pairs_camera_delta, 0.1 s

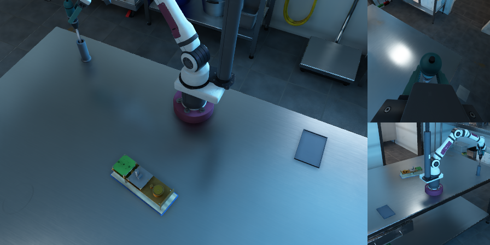R -464 -438 1396, -64 48 60, -7 -81 58, 36. Camera 1128, 0 -58 -82

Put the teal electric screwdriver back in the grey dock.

position x=+1 y=+15 z=+23 rotation rx=+0.0 ry=+0.0 rz=+0.1 grip=-36
